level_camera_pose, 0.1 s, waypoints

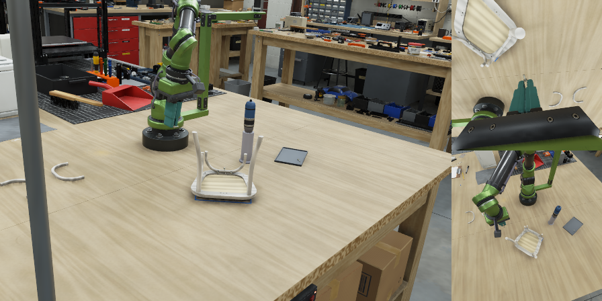R -127 384 1192, -13 99 9, -59 -1 -81, 5. Camera 596, 2 36 93, 100 -6 0
R468596548487599509441499419005

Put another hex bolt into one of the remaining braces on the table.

R446596548496598522408505461000
